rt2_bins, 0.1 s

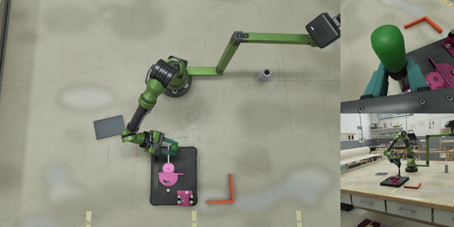R 351 -14 168, 20 81 -55, 97 -25 -2, 36. Camera 417 -34 1364, -18 1 -98, 0 100 1

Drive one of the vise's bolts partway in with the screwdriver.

0 127 128 128 128 128 128 200
